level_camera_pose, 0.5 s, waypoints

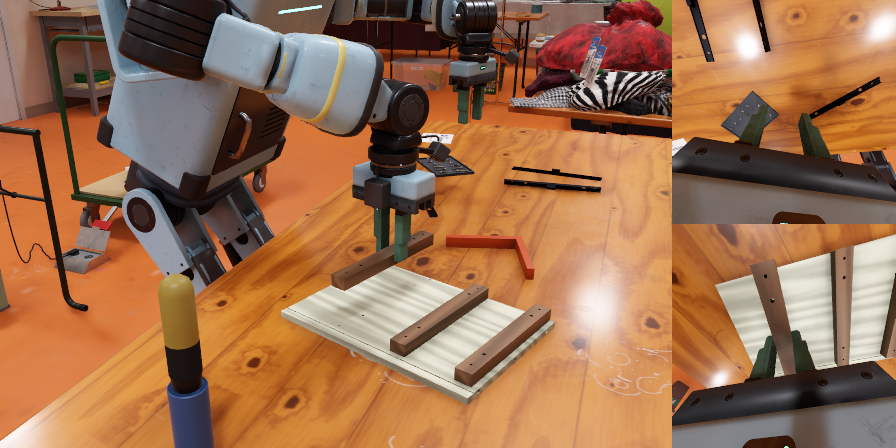R 75 385 865, 0 100 0, 74 0 -67, 22. L 290 314 1422, 0 100 0, -69 0 -72, 44. Base. Camera 471, -1 37 93, 100 2 0
R519596466500600500574500433022 L573578605500600500431500428044 B500500500

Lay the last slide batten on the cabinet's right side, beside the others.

R519606465500600500574500433000 L573578605499600499431499428044
